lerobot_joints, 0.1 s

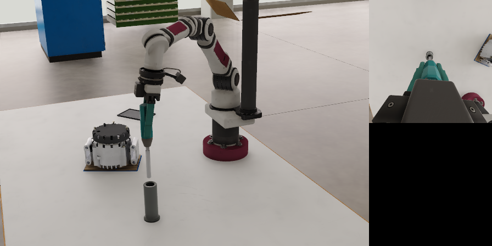R joints -43 39 54 -36 97 20, 398 333 1038, 15 -1 -99, -10 -99 -1, 31. Camera 748 1583 1561, -32 -87 -36, -93 36 -2
{"j1.pos": -42.9, "j2.pos": 39.0, "j3.pos": 54.3, "j4.pos": -36.1, "j5.pos": 96.6, "j6.pos": 20.1, "grip.pos": 39}

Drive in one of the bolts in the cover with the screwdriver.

{"j1.pos": -40.2, "j2.pos": 34.5, "j3.pos": 61.6, "j4.pos": -34.6, "j5.pos": 93.1, "j6.pos": 19.3, "grip.pos": 0}
